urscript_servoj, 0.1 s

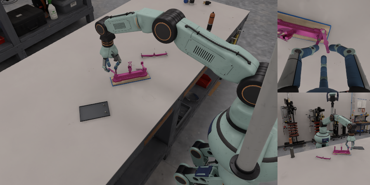R joints -2 59 45 -1 66 -35, 663 26 87, 0 -1 -100, 80 60 0, 32, tips 0 -23 147, 21 12 147, -20 12 146. Torso joints 253. Base. Camera -14 649 836, 42 -54 -73, -79 -61 -1
servoj([-0.0401, 1.0339, 0.7888, -0.0133, 1.1579, -0.6047])
rq_move(198)
set_thumb([0.000, -0.023, 0.147])
set_index([0.021, 0.012, 0.147])
set_middle([-0.020, 0.012, 0.146])
set_torso([0.253])
set_base([0.000, 0.000, 0.0000])

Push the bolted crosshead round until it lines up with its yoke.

servoj([-0.0392, 1.0364, 0.7841, -0.0141, 1.1602, -0.6074])
set_thumb([0.000, -0.024, 0.147])
set_index([0.020, 0.012, 0.147])
set_middle([-0.021, 0.012, 0.146])
